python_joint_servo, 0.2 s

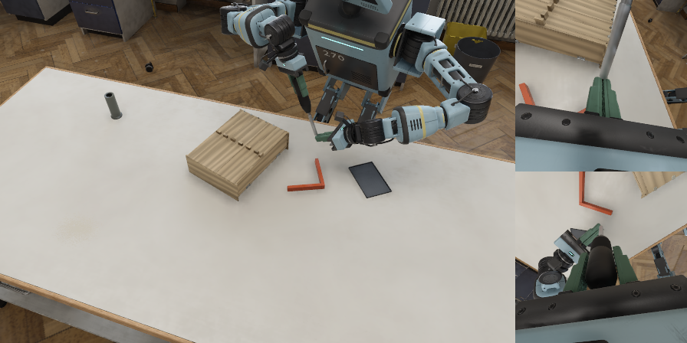R joints 135 20 -77 88 110 -84 97, 511 16 299, 0 42 -91, -43 -82 -38, 36. L joints 125 52 -104 104 139 -41 114, 511 103 135, 0 -83 -56, -100 0 0, 1. Torso joints 339. Base. Camera 1454 501 1107, -54 -38 -75, -56 83 -2
right.servo_j([2.351, 0.344, -1.344, 1.531, 1.917, -1.466, 1.701])
right.gripper.move(0.036)
left.servo_j([2.179, 0.904, -1.816, 1.824, 2.430, -0.712, 1.998])
left.gripper.move(0.001)
torso.move(0.339)
base.move(0.000, 0.000, 0.000)

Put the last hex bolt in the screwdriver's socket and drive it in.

right.servo_j([2.352, 0.344, -1.341, 1.535, 1.909, -1.468, 1.695])
right.gripper.move(0.000)
left.servo_j([2.179, 0.905, -1.816, 1.825, 2.430, -0.711, 1.999])
left.gripper.move(0.000)
